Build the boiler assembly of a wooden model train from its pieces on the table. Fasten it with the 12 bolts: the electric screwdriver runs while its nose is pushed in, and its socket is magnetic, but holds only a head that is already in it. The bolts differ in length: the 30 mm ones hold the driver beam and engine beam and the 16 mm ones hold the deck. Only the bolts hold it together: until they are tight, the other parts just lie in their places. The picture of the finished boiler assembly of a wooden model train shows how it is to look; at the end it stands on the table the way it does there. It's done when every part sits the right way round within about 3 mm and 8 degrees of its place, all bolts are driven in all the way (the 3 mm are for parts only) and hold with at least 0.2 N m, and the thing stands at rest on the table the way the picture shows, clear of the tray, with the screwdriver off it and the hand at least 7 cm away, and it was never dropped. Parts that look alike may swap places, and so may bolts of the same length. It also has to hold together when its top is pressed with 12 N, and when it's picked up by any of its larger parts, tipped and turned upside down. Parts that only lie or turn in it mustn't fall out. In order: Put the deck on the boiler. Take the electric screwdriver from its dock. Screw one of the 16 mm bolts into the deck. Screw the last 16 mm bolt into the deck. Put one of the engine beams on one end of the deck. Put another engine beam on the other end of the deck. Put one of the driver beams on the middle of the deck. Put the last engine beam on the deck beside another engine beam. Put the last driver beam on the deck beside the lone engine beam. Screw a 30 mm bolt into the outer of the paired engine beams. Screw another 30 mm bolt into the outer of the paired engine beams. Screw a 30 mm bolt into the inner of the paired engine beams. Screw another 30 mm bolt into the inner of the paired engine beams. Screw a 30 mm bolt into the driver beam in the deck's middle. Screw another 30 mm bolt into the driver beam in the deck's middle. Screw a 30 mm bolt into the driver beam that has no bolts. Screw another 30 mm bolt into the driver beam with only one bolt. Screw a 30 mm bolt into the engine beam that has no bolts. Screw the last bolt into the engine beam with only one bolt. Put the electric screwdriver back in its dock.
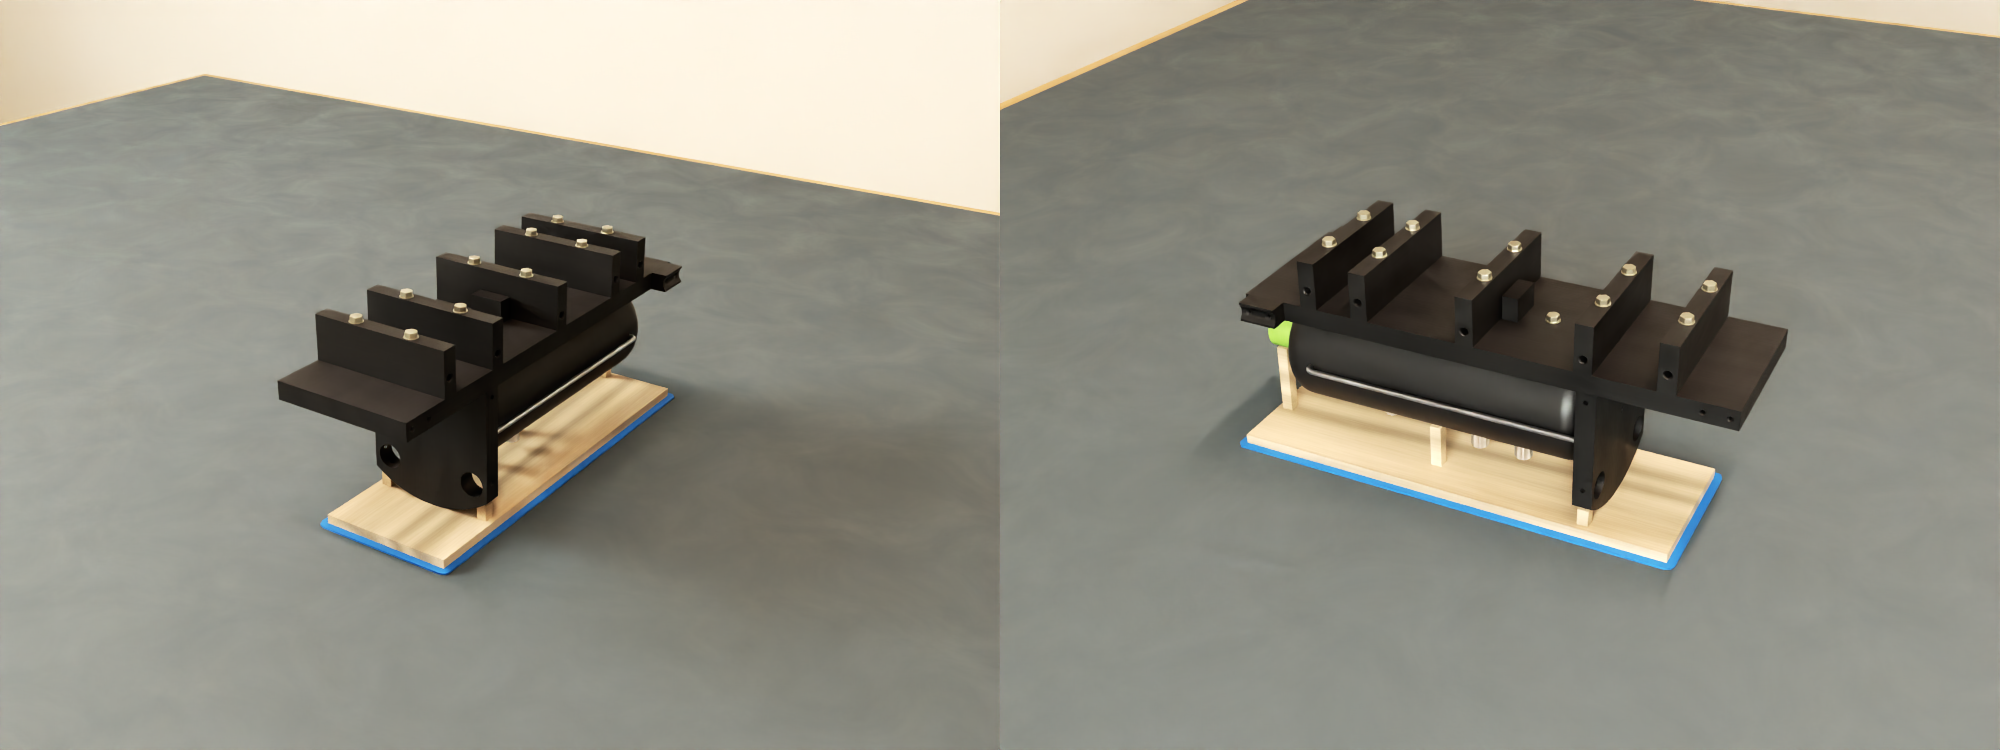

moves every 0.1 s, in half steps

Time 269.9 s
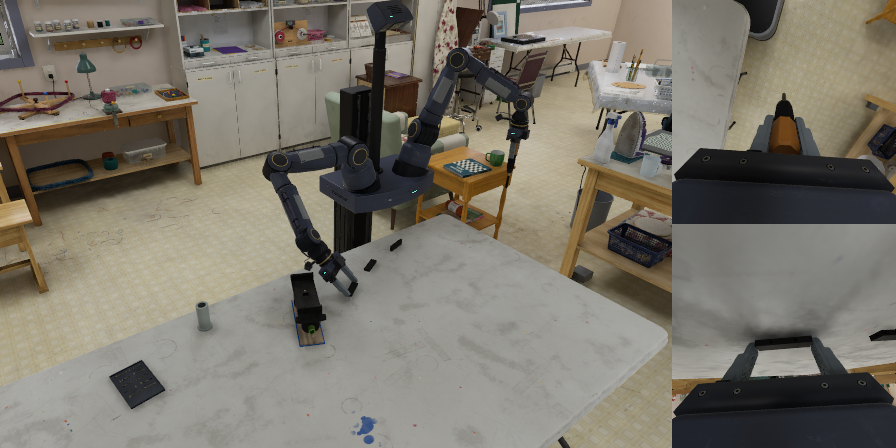C529 R512764606567571476534500594073e442680678 L684694744500600501563499578028e624603782

R498454501506508498500 Le500502500
R501434496512516497500
R502420487515524496500
R505414480523534492500
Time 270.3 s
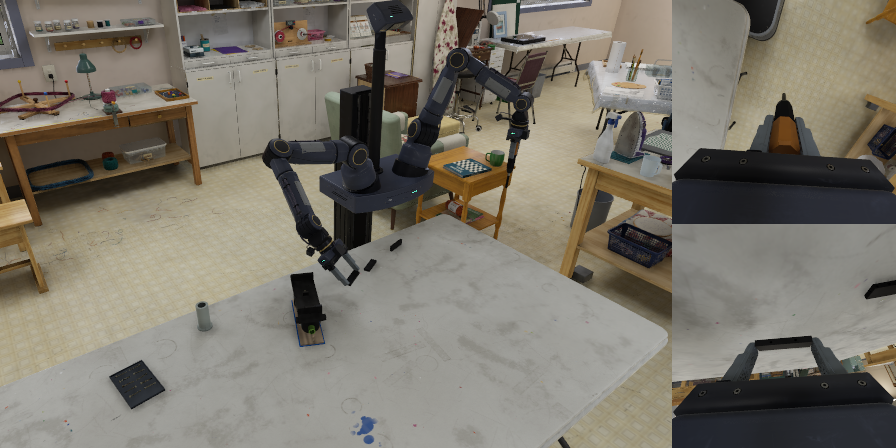C529 R512749603564572473548489587073e443667678 L684695744500600501563499578028e624603782

R506406471526542490500
R506408463530548487500
R509412458532552487500
R507422452533556484500
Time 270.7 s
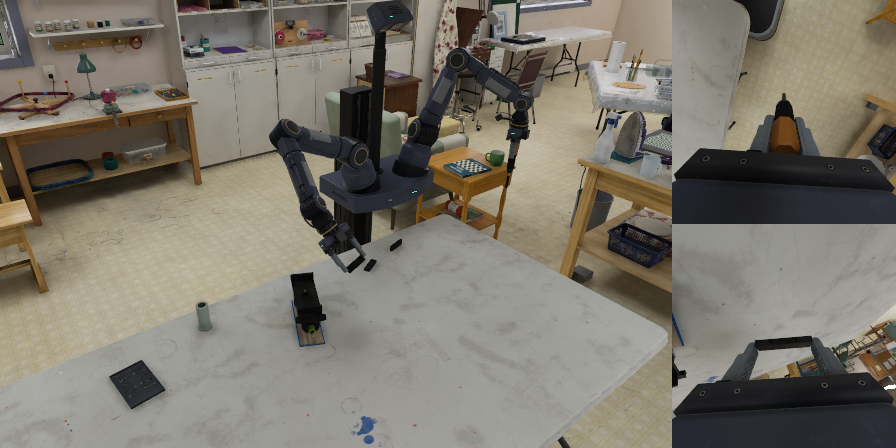C529 R514729594560573467574466558073e451648677 L684694744500600501563499578028e624603782

R504426449532560482500
R498434451532560482500
R497440453532560481500
R495450454529558479500e538470489
